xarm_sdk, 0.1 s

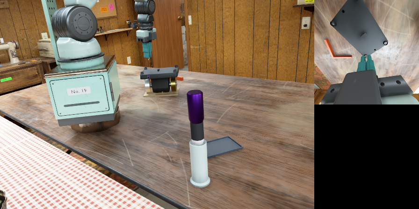R 229 320 190, -6 9 -99, -63 -78 -3, 6. Camera 243 -975 408, 0 94 -35, 99 -4 -10
arm.set_servo_cartesian([229.2, 320.3, 190.3, -178.3, 6.0, -38.8])
arm.set_gripper_position(55)

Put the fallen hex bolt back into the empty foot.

arm.set_servo_cartesian([213.3, 304.6, 185.3, -178.1, -6.5, -38.8])
arm.set_gripper_position(1)
